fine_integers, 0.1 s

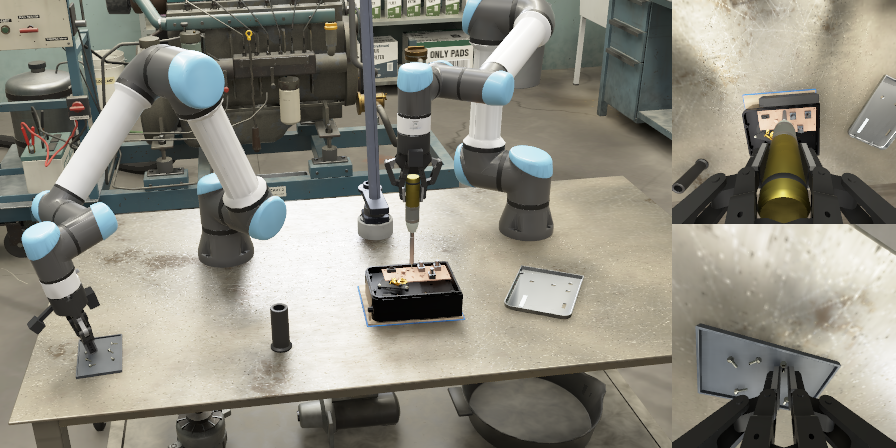R 489 -728 30, -9 19 -98, -92 -40 0, 8. L 342 29 267, 1 -1 -100, 12 99 -1, 37. Camera 2127 -376 1045, -90 11 -43, 14 99 -3
48912,-72766,2990,-25246,16575,2651,789,34206,2850,26668,1846,31291,-112,3658

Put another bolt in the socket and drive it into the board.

48913,-72766,2890,-25168,16681,2643,0,34154,2937,26668,1844,31278,-113,2730
